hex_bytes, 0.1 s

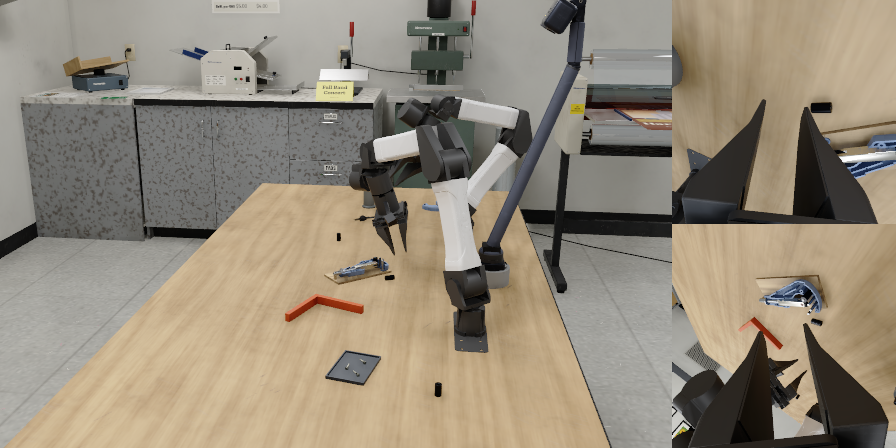R 162 480 1966, -47 78 -41, 76 59 26, 30. L 157 590 1681, 33 94 5, -94 32 14, 28. Camera 693, 0 30 95, 100 0 0

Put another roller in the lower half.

8008008008008008009B07E085485D86775D945A11
